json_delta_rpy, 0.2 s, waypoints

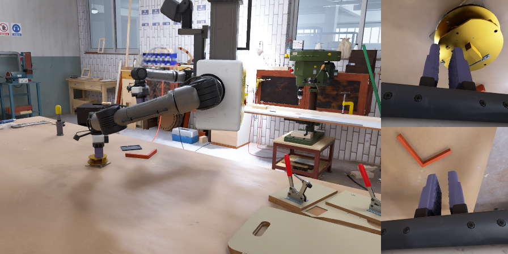R 489 -330 264, -8 3 -100, -34 -94 0, 14. L 592 -4 66, 0 0 -100, 45 -89 0, 17. Base. Camera -160 1422 557, 20 -95 -22, -98 -21 1

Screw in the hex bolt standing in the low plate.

{"left": {"position": {"x": -1.3, "y": 1.7, "z": 0.0}, "rotation": {"roll": 0.0, "pitch": 0.0, "yaw": 6.6}, "grip": 0.15}, "base": {"forward": 0.0, "left": 0.1, "turn_left": 0.0}}
